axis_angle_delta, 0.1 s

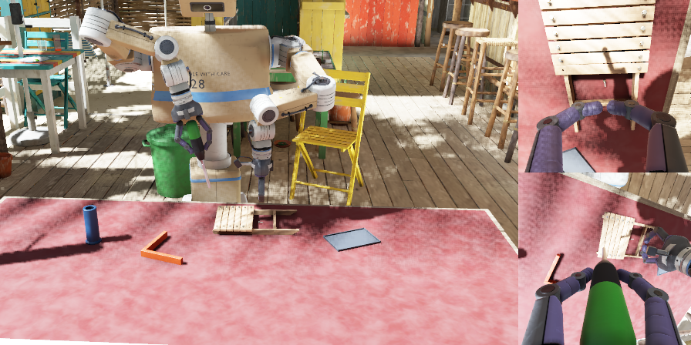R 351 -69 268, 4 25 -97, 0 97 25, 28, tips 0 -22 145, 0 23 146. L 354 127 84, 0 0 -100, -99 15 0, 4, tips 0 11 130, 0 -10 130. Base. Camera 1955 -103 828, -92 13 -37, 13 99 0

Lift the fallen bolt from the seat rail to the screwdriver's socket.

right position: 0.0 0.3 0.1; rotation: -0.98 -0.12 0.17 0.2; gripper: 1.3; thumb: 0.0 2.6 -1.2; index: 0.0 -3.9 -2.1
left position: 0.0 0.2 0.0; rotation: -0.88 0.41 0.22 0.1; gripper: 0.5; thumb: 0.0 0.0 0.0; index: 0.0 0.0 0.0
base: -0.1 -1.0 0.5
